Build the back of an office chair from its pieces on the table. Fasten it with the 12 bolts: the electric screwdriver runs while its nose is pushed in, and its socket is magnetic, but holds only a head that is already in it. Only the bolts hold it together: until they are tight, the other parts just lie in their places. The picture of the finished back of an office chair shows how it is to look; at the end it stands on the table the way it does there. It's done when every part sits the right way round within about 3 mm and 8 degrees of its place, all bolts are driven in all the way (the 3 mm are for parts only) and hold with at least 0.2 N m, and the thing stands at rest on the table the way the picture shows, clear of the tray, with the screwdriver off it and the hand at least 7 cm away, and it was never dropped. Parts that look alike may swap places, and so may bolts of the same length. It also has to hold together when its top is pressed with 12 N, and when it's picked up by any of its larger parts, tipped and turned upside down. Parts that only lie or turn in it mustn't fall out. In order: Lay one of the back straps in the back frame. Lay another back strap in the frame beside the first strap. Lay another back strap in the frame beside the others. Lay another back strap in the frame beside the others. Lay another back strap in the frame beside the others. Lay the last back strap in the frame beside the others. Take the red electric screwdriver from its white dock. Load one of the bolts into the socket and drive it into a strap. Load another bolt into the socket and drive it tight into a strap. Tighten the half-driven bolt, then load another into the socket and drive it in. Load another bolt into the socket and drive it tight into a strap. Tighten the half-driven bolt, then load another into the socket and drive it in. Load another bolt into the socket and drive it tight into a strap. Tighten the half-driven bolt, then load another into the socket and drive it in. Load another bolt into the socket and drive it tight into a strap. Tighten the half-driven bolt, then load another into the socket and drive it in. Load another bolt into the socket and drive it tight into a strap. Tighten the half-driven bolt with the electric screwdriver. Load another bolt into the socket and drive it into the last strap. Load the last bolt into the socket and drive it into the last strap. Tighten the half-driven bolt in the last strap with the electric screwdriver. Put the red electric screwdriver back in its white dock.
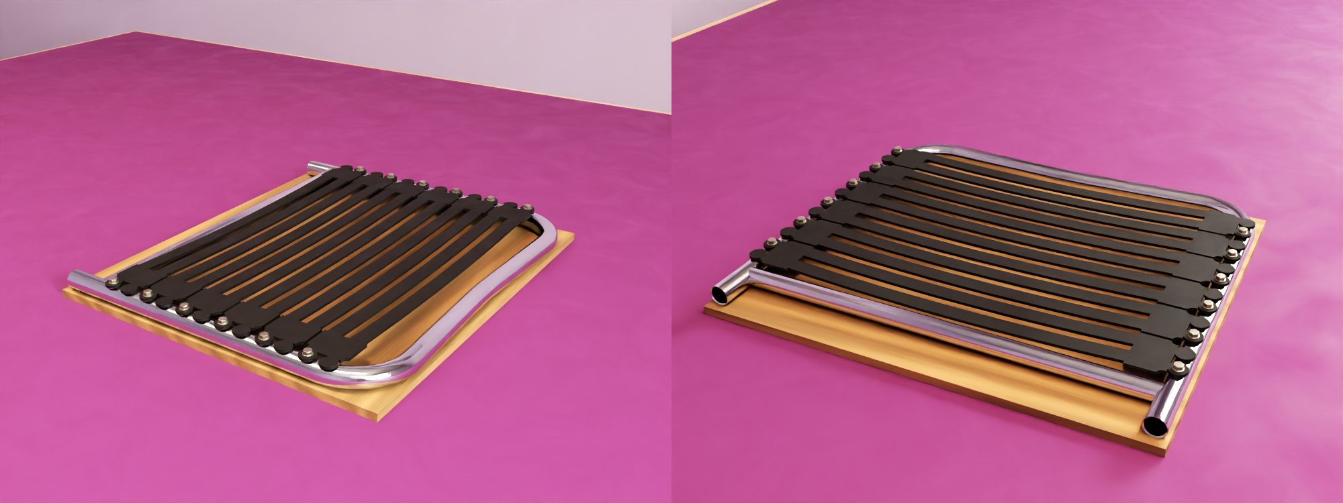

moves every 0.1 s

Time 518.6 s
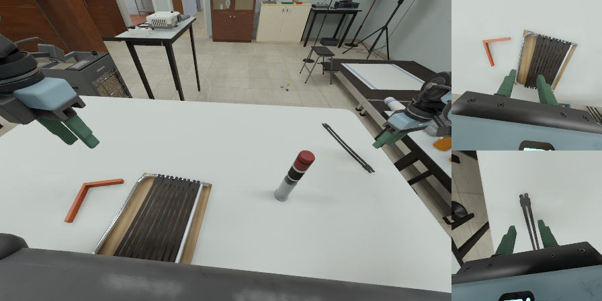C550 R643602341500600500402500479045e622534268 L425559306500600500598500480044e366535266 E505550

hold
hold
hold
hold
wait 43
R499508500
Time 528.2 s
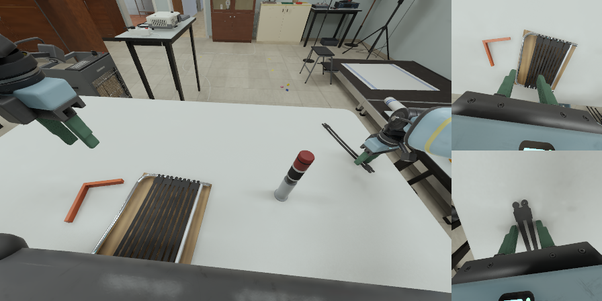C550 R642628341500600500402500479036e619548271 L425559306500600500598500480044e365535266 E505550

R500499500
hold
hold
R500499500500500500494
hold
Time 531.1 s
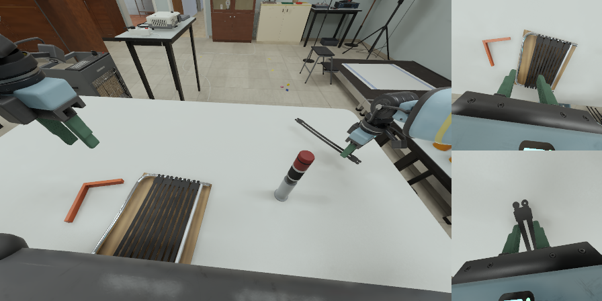C550 R616615342500600501416501445027e622535268 L425559306500600500598500480044e365535266 E505550

R448496501500471500500e489492510
R448496501500469500500 Le500500500
R447497502500468501500
R448499501499468500500e482497515
R449495503500467500500
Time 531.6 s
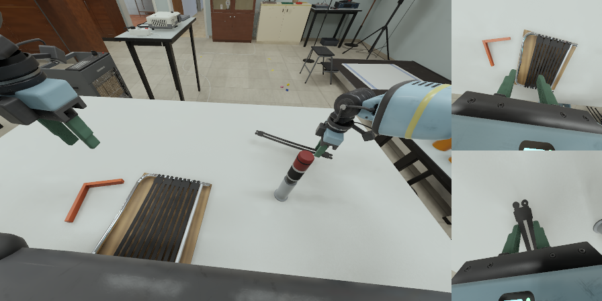C550 R587613343500600501460501408027e614533275 L425560306500600500598500480044e365535267 E505550

R449497502500465500500
R448497502500465501500
R448497501500465501500
R448497501500465500500
R448495500500466500500
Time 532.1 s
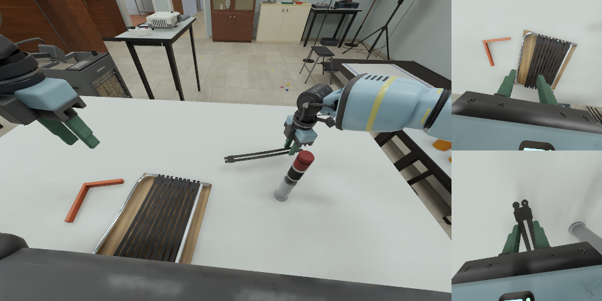C550 R559612344500600500525500403027e602533283 L425560306500600500598500480044e365535267 E505550

R448492498500466501500e471496513
R450489494500467501500
R451486492501468500500
R452486489500470500500
R452481489500471500500
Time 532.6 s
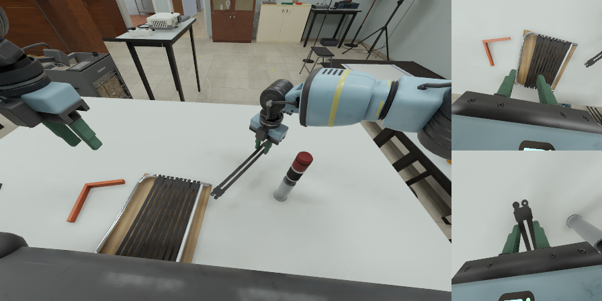C550 R532607341499600501576501435027e587532290 L425561306500600500598500480044e365536267 E505550

R453481487500473500500
R453481487500475501500
R456482488500479500500
R460484489500483500500
R467488491500487500500
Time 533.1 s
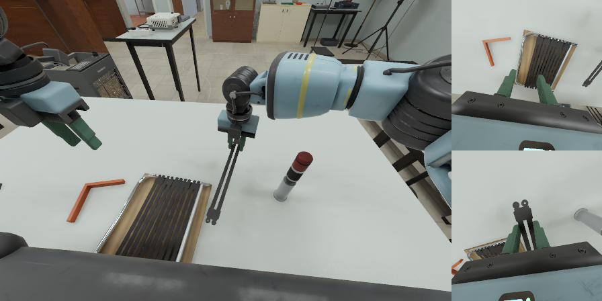C550 R508597335500600500596501474027e571528293 L425561306500600500598500480044e365536267 E505550

R478493495500492500500
R488496497500496501500
R496498499
hold
hold
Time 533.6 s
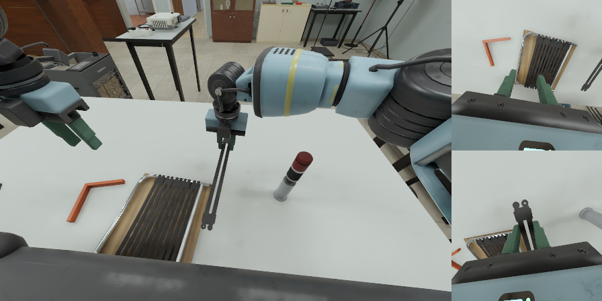C550 R501595333499600500598501481027e567528293 L425561306500600500598500480044e365536267 E505550

hold
R500500500499500499500
hold
R500500500500500500500
hold
R500500500
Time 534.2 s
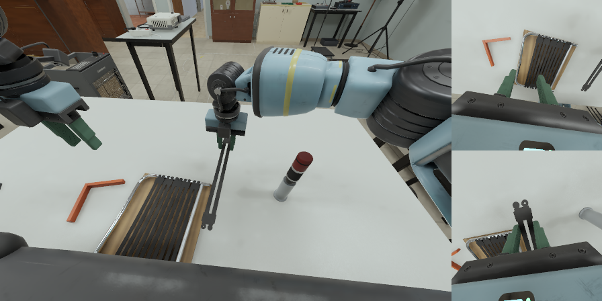C550 R501595333499600500598501481027e567528293 L425561306500600500598500480044e365536267 E505550

hold
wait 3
B500501500
B498504500
B497509500
B495514500
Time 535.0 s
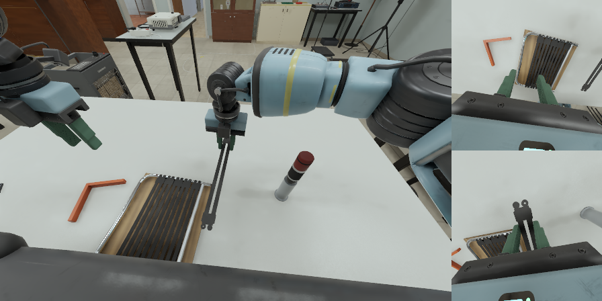C550 R501595333499600500598501481027e566528293 L425561306500600500598500480044e365536266 E505550

B494518500
B492521500
B491524500
B490528500
B489531500
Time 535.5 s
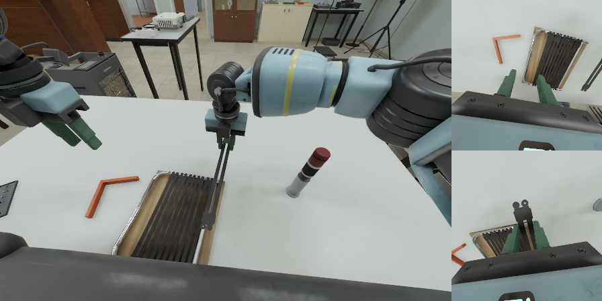C550 R501595333499600500598501481027e566528293 L425561306500600500598500480044e365536267 E505550

B488534500
B487536500
B487537500
B486537499
B486537499
